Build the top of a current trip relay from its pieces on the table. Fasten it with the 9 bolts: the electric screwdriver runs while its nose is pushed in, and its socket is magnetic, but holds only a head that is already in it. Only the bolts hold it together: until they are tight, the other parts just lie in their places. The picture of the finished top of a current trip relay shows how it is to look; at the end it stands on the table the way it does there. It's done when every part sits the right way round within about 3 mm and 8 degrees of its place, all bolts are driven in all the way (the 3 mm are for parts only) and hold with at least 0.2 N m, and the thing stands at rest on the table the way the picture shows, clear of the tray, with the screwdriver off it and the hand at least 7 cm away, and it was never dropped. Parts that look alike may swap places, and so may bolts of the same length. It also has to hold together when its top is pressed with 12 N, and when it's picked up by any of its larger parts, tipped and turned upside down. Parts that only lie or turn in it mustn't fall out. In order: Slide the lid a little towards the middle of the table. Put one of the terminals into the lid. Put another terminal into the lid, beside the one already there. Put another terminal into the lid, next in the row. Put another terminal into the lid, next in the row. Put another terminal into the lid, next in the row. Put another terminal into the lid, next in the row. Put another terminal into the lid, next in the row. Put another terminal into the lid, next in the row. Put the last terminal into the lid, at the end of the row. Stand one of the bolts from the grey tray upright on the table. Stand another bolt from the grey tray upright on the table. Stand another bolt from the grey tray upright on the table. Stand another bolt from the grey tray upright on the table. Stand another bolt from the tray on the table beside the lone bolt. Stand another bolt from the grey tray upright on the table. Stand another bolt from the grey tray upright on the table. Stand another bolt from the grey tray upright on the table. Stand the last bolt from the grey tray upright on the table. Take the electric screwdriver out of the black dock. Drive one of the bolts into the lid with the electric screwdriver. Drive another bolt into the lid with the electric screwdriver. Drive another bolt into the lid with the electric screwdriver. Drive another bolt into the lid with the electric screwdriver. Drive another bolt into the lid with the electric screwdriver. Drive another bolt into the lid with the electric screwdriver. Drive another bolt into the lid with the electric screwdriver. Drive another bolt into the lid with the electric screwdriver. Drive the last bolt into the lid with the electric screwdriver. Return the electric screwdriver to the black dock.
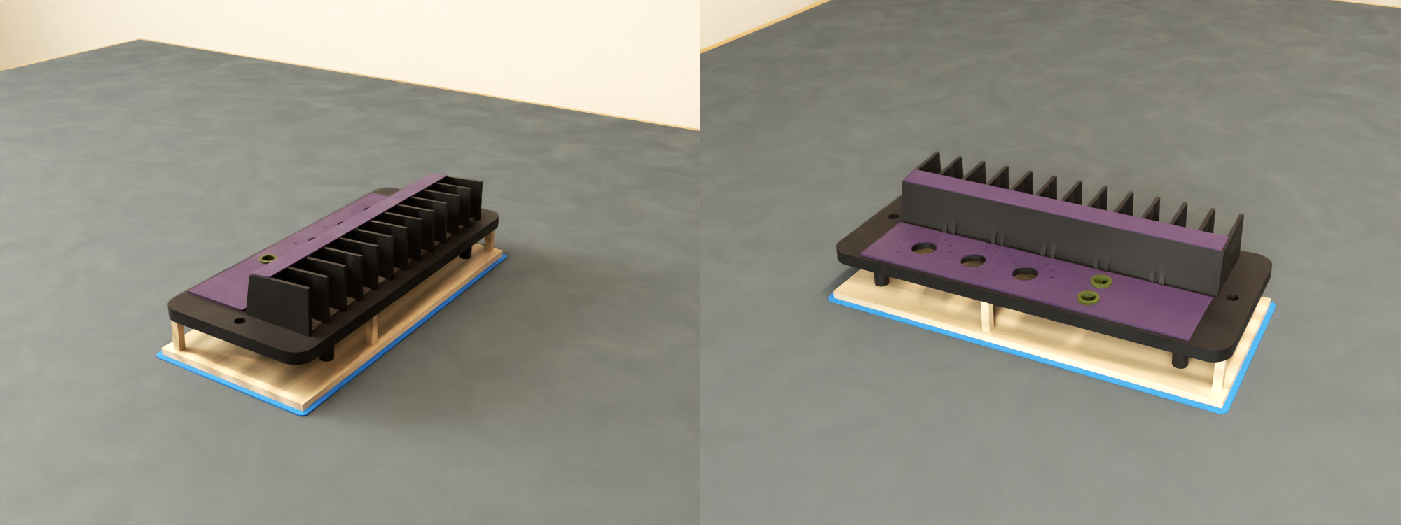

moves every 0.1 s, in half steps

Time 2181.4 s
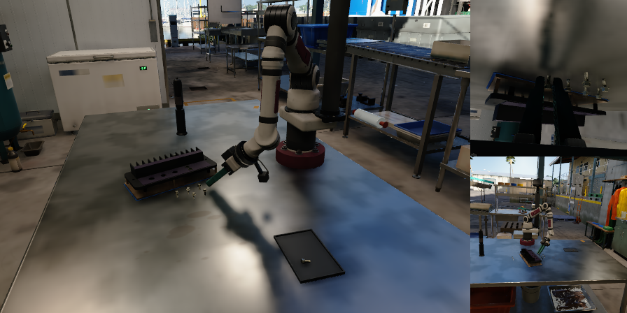C523 R478615469436569535452500412011

R500504500
hold
R502502500
hold
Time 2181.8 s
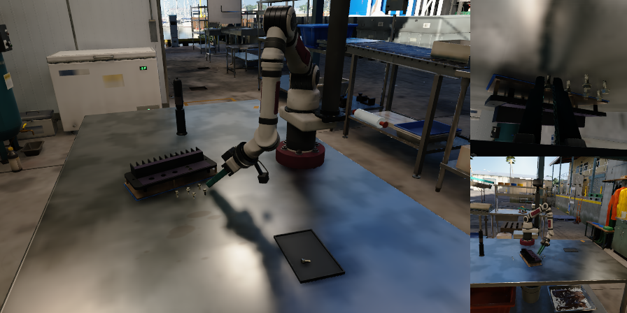C523 R478616469436569535452500413011

hold
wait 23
R500500500500500500508
hold
hold
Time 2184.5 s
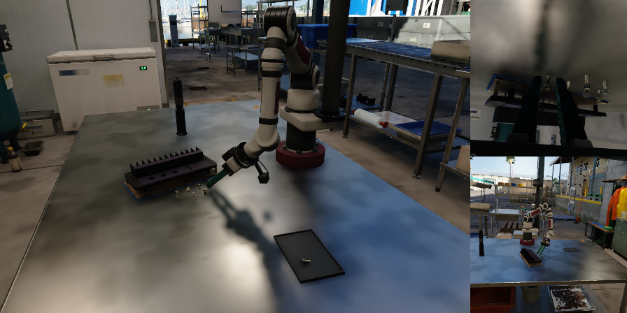C523 R478616469436569535452500412019

hold
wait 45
R502496500
R504490498500500500503
R510482494500500498500
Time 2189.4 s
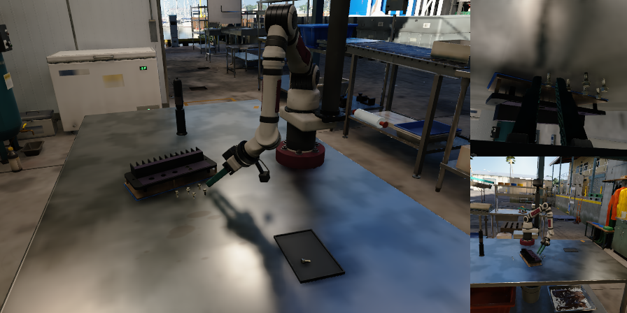C523 R479614469437569535452500412019

R516476489500498496500
R521474475498496490497
R528478459495492484500
R536486443493490478500
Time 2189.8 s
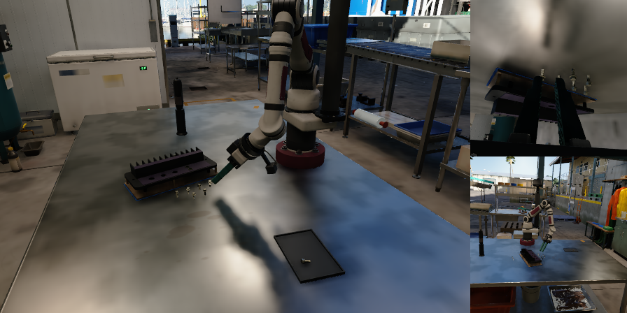C523 R484609462441575530456502410017

R540492434493486472500
R541496430491486466500
R543498428491486466500
R545500426491484466500
